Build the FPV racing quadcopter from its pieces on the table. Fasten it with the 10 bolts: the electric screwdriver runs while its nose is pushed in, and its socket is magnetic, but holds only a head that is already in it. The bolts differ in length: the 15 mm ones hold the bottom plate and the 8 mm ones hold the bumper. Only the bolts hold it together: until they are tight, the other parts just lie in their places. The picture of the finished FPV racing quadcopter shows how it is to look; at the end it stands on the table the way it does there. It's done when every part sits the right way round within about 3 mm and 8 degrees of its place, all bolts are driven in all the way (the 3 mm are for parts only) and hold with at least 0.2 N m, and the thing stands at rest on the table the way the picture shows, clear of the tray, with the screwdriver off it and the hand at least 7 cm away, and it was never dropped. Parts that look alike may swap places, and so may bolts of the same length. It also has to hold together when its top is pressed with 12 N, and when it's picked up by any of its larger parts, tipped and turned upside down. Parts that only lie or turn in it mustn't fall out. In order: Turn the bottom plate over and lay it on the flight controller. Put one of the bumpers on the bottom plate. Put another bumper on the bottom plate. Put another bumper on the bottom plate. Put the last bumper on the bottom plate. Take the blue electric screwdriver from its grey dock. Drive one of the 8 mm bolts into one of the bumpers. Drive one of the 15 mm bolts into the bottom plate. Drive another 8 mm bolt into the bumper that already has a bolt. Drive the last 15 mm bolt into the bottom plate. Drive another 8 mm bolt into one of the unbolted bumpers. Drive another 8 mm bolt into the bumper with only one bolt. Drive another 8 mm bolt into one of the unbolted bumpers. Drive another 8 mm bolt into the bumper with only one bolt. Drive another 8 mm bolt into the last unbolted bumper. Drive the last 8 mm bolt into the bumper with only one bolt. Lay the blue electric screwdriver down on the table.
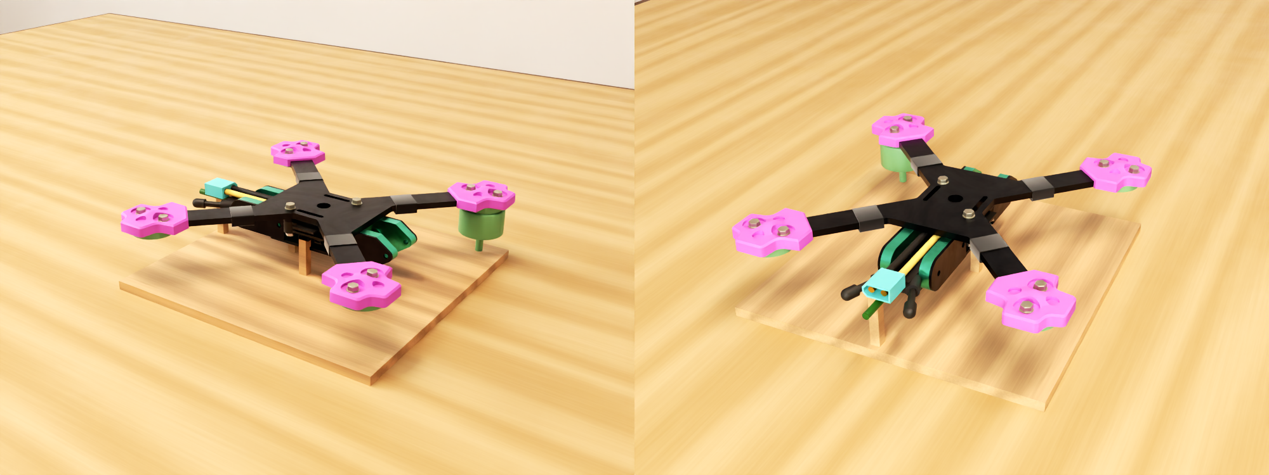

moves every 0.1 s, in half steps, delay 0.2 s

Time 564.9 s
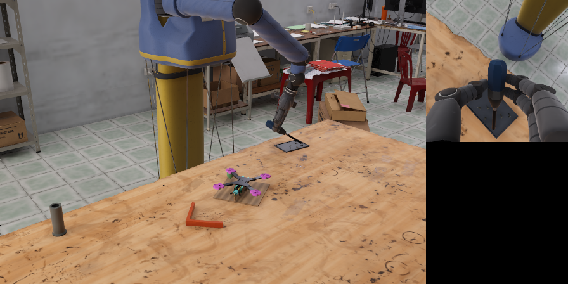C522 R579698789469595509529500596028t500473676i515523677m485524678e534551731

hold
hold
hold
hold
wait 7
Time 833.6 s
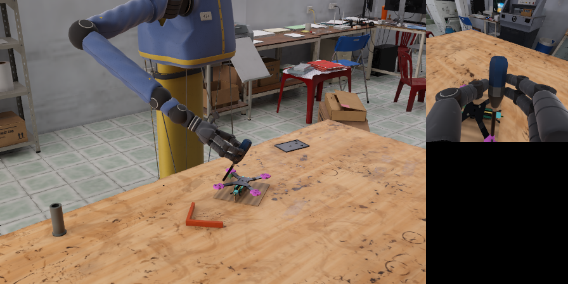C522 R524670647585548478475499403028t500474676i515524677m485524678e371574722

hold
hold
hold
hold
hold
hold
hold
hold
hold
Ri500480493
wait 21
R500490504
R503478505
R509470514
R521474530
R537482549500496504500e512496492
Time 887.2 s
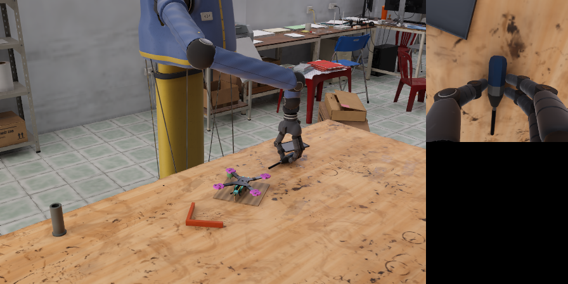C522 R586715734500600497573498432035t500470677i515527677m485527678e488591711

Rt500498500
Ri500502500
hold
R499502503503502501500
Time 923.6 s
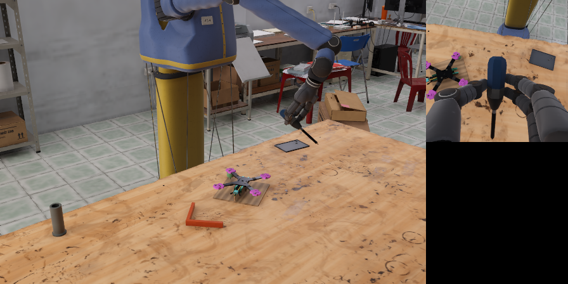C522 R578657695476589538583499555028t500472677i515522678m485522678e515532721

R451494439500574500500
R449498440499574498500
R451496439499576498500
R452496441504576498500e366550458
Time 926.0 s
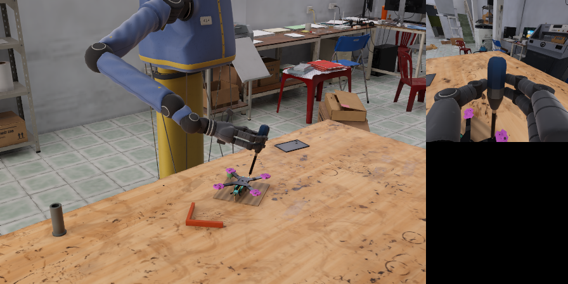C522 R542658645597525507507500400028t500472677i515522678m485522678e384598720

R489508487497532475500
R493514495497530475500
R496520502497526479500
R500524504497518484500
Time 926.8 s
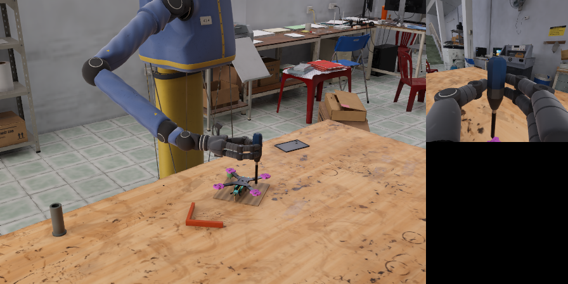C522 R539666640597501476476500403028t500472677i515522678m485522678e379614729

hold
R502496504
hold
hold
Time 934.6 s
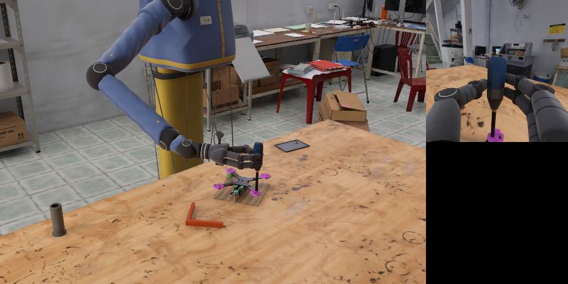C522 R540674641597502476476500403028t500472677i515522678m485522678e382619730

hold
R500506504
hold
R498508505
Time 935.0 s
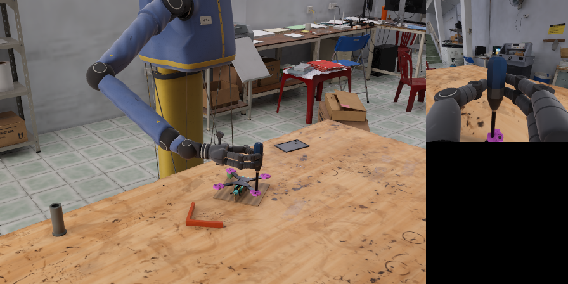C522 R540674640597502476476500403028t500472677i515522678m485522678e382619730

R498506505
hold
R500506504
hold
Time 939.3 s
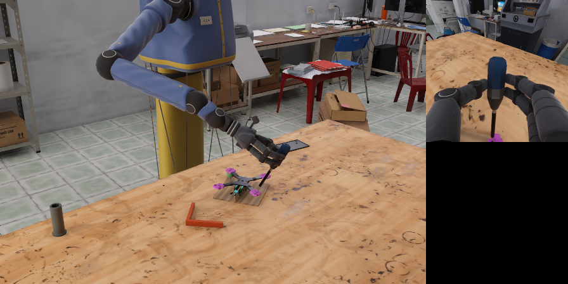C522 R559671636585549479475501403028t500472676i515522678m485522678e397603715

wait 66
Rt500523492
hold
hold
hold
hold
hold
hold
hold
hold
hold
hold
hold
R503484505
R504472509
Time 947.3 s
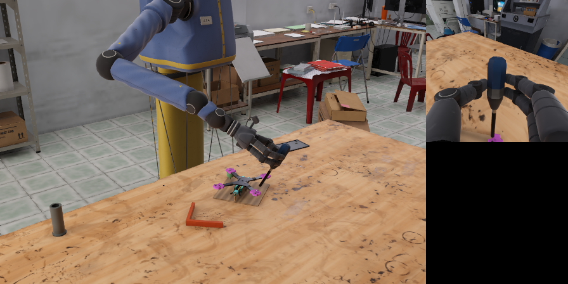C522 R559671636584549479475501403028t500472677i515522678m485522678e397603715

R511470523500498500500
R518480538501494502500
R520488537500486504500
R516490528501476506500
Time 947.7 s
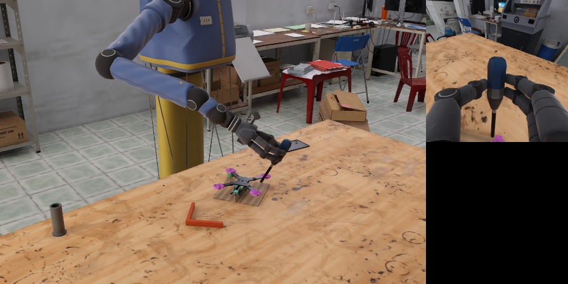C522 R562667641585550481478501402028t500472677i515522678m485522678e397602715

R518494529502460513500
R524498535501448515500
R528494540499442516500
R526496541498442519500t500524491
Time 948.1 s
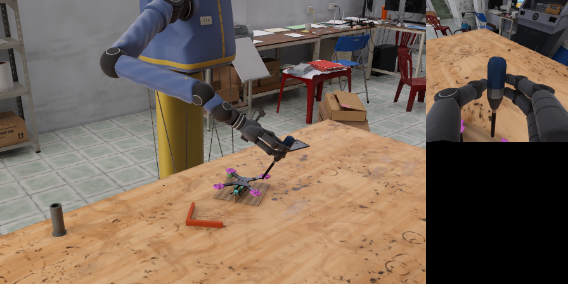C522 R566667648582557507508500400028t500472677i515522678m485522678e406599711

R527494542498444519500i500481493
R528496544495442518500
R529496546493440517500
R528496544493442517500
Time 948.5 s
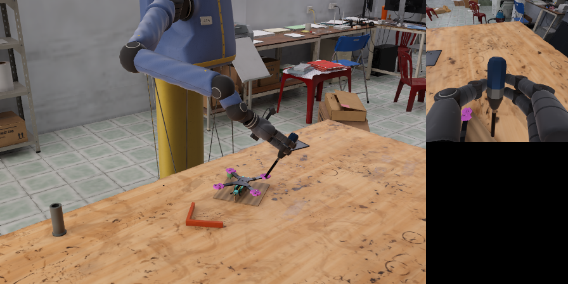C522 R571668657567566536547500412028t500472677i515522678m485522678e430590704

R526496541492446515500
R525494539489448514500
R524494542488450512500e687430519
R523496542488450512500
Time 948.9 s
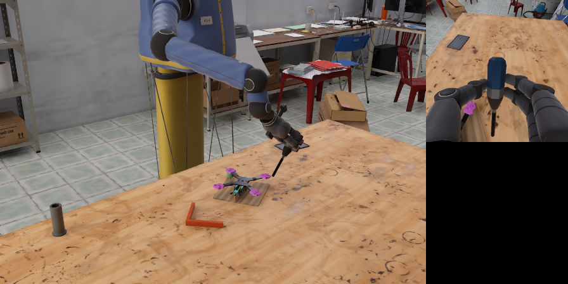C522 R576669664547572551574500432028t500472677i515522678m485522678e462577702

R522498541487450511500e689450547
R525500543485448510500
R526498550482444509500
R530494557481438507500
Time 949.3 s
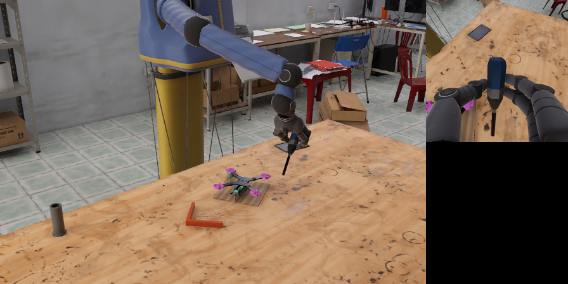C522 R581670673520580557594500467028t500472677i515522678m485522678e493566708

R529500564478432506500e626436564
R531502569478426504500e601426558
R529502570476424501500
R534508570477426498500
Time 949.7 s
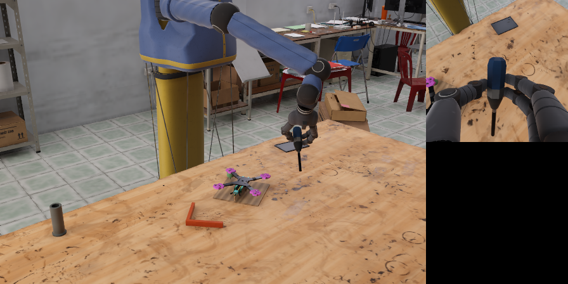C522 R588671685492588547599501516028t500472677i515522678m485522678e516551718

R537502567477426493500e550464536
R533508568480426490500e530482521
R530508568481426487500e509484509
R528506567484426485500e500484504
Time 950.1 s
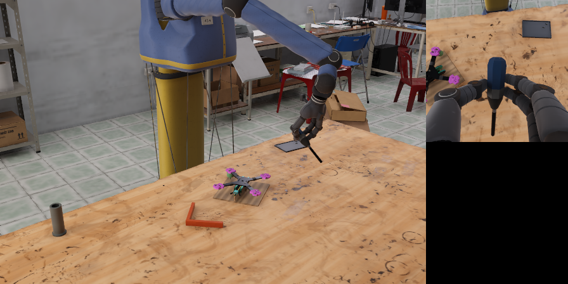C522 R594674698478594524576502565028t500472677i515522678m485522678e524541724

R529500566489424486500e501492502
R531498565493424490500
R531504565497424495500e525506515
R534506566499424498500
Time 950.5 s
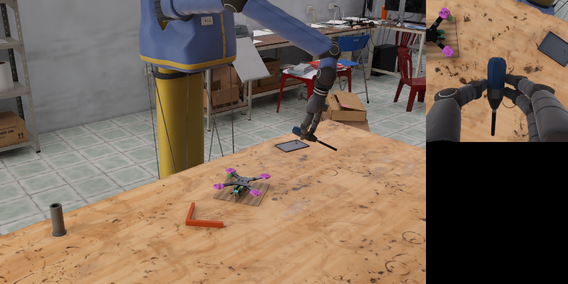C522 R600676711478598504530503595028t500472677i515522678m485522678e524536725

R531506565499424498500
R533504568500422500500e532506525
R530502568500422500500
R529506568502424499500e524510517
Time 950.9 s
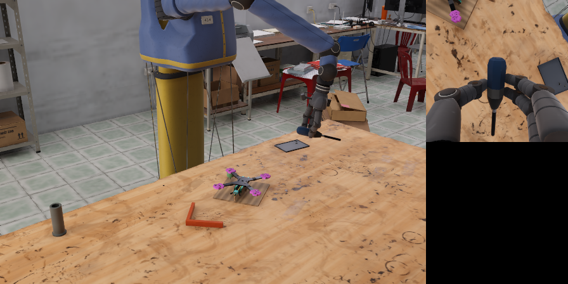C522 R608678724480598492473502596028t500472677i515522678m485522678e530535730

R531504565500424500500e520508515
R531510565500424500500
R535506568499422498500
R535504568501422497500e520496519
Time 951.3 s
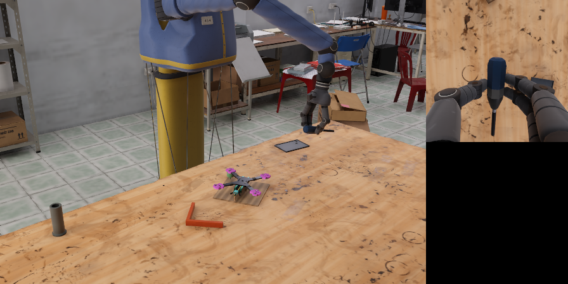C522 R613680735486598484431502572028t500472677i515522678m485522678e535536734

R533502568502424499500e514508511
R529506566500424500500
R529504564499422498500
R529504564502422499500
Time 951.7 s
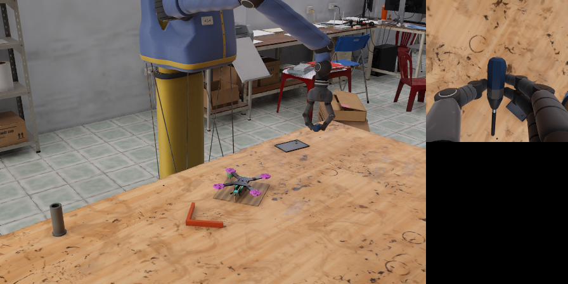C522 R621682748497598480403502523028t500472677i515522678m485522678e539534738

R531502565502424499500e499526494
R536502560499424498500e492550479
R534506557496424497500
R535504559492424493500e505518502
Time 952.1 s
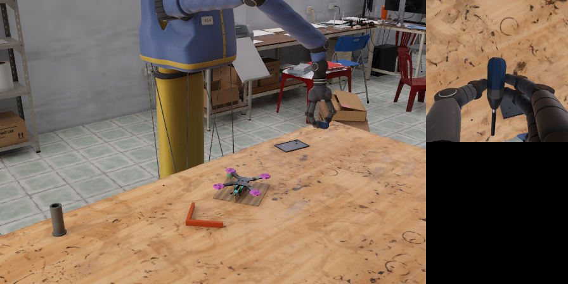C522 R628684761509598482406502467028t500472677i515522678m485522678e540537738

R530508563485426487500e498524496
R525506561482428480500
R524504559484428477500
R522506558488428475500
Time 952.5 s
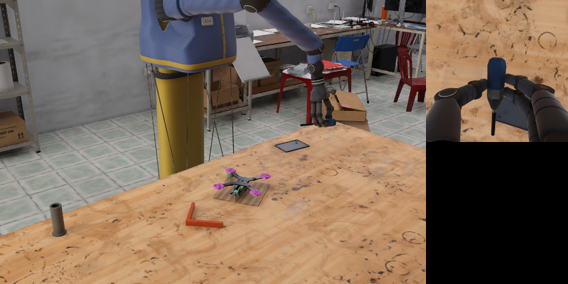C522 R636686774530594482443503418028t500472677i515522678m485522678e541539739

R518510551490436474500e458544454
R515510544493444477500
R507512532498456481500
R505506529499468485500m500481492
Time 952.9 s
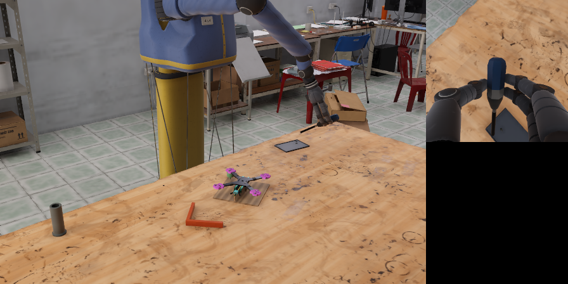C522 R641689785550586494484502401028t500472677i515522678m485522678e535544733

R501506526502480490500
R499508525502488495500
R493516517501494497500
R490518511
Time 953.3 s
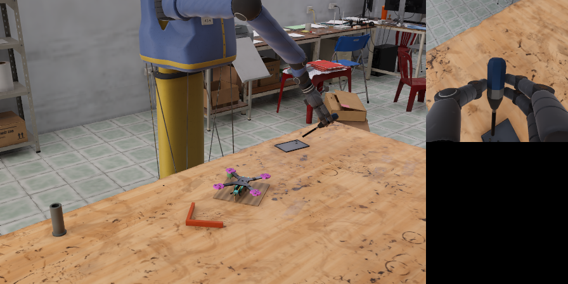C522 R642691789556583501498503400028t500472677i515522678m485522678e533547730

R491510504
R496500502
hold
hold
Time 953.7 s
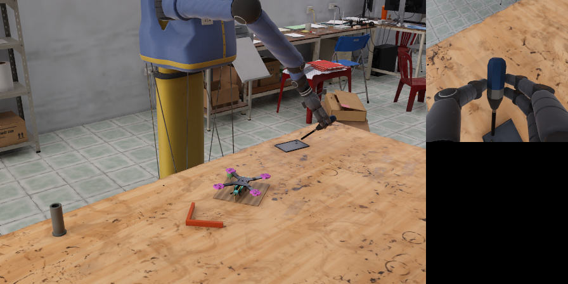C522 R640694790556583502499503400028t500472677i515522678m485522678e532549730

hold
hold
hold
hold
hold
hold
hold
hold
Rm500481493
hold
hold
hold
hold
hold
hold
hold
hold
hold
hold
Ri500482494
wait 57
R495502507501498502500
R490508511500496504500
R487512511500496504500
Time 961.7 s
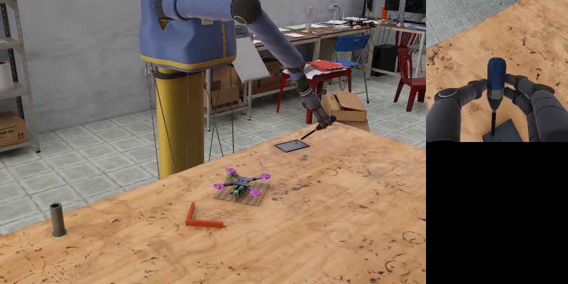C522 R640694790556583502499503400028t500472677i515522678m485522678e532550730

R486510507
R487506504
R490500503
R492496502
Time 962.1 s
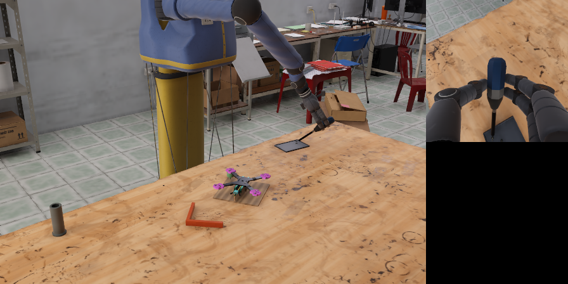C522 R637697792554584503501503400028t500472677i515522678m485522678e532551730

R492496502
R493498503
R493500503
R495500503
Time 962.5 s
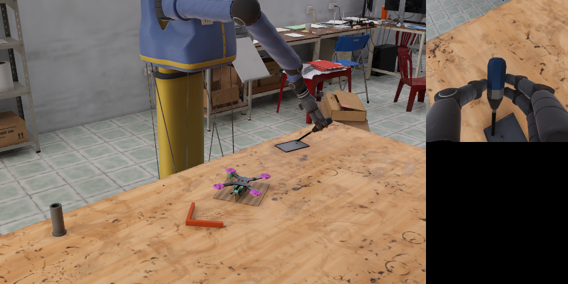C522 R636697792554584503501504400028t500472677i515522678m485522678e531551729

R496500502
hold
hold
hold
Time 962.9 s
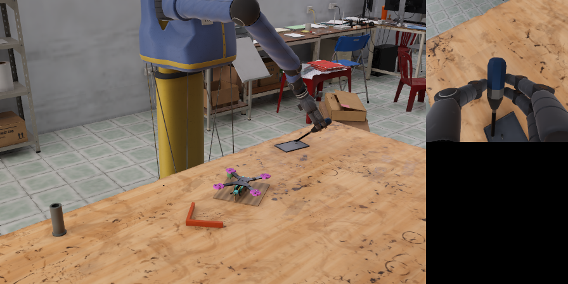C522 R635698791554584503501504400028t500472677i515522678m485522678e531551729

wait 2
R499498503
R496498500
R489498496
R484498494
R480498492e480510485
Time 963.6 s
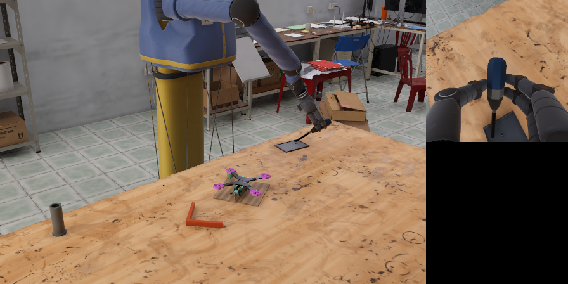C522 R634698791554584503501504400028t500472677i515522678m485522678e530551728

R478498491e472518478
R477498489501500502500e465524474
R479494488e465522474
R475504490
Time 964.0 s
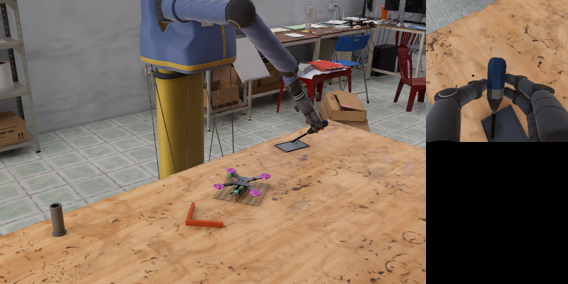C522 R630698788554584504501504400028t500472677i515522678m485522678e525553724

R477494489e473508482
R476498492
R475498494499500503500
R475496494
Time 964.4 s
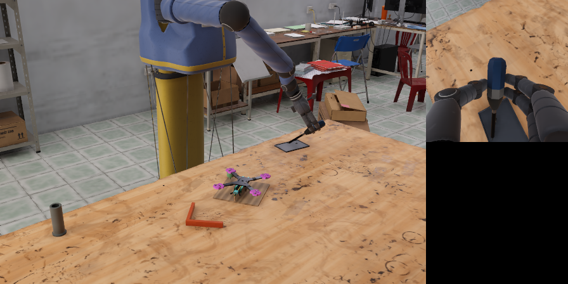C522 R624699786553585504501504400028t500472677i515522678m485522678e519556720

R475498490
R474498488
R475496490
R475496494
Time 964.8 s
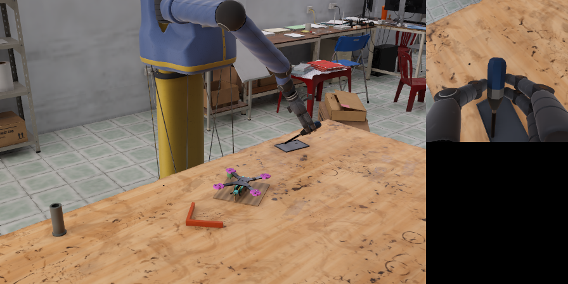C522 R619699784552585504501504400028t500472677i515522678m485522678e515555718

R476498492
R478498491501500502500
R479498493
R482498495
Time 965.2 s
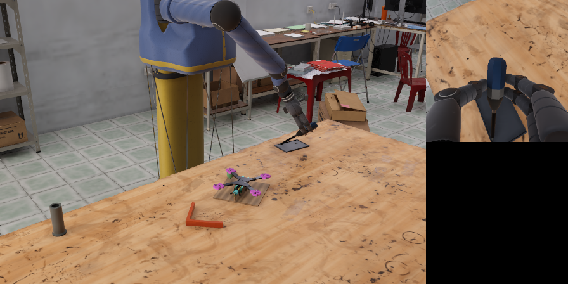C522 R614699781552585504501504400028t500472677i515522678m485522678e511554716

R485498496
R489496496
R493496499
R495498503499500503500
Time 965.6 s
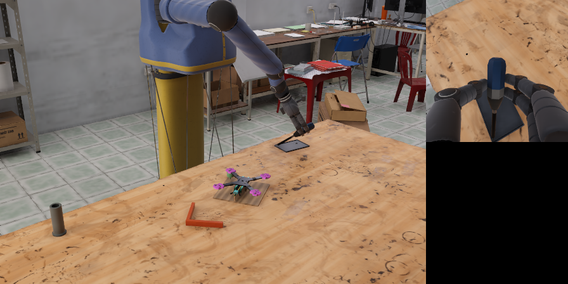C522 R611699780552586504501504400028t500472677i515522678m485522678e508554714

R497500504
R499502503500500504500
R501504502499500507500i500482493
R501506502499500512500
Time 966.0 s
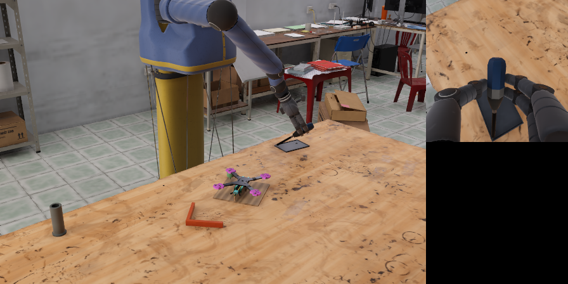C522 R611700780549587504501504400028t500472677i515522678m485522678e509554715

R505510502500500513500
R505512502500500513500
R504510503499502512500e520510510
R504504503500502509500e508520503
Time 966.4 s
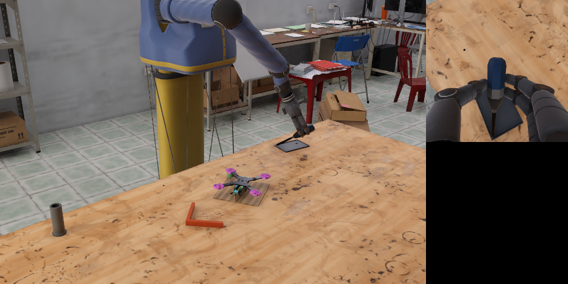C522 R612702780542591504501504400028t500472677i515522678m485522678e515552718

R505498502e498524496
R506494504e496522495
R511484504
R513486500
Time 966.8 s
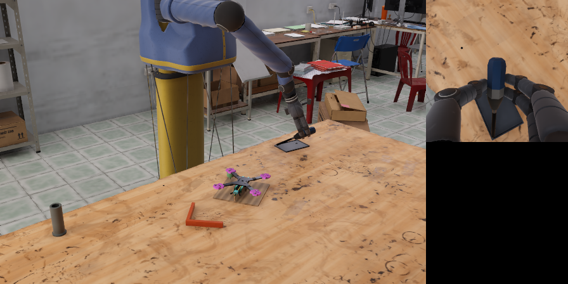C522 R613702780539592504500504400028t500472677i515522678m485522678e515556718

R522480496
R523484493
R524486491
R518488491
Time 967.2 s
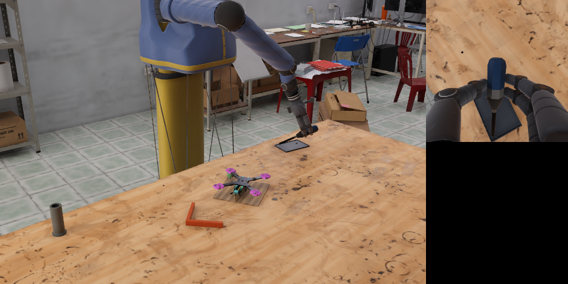C522 R618700778539592504500504400028t500472677i515522678m485522678e516555719

hold
hold
hold
hold
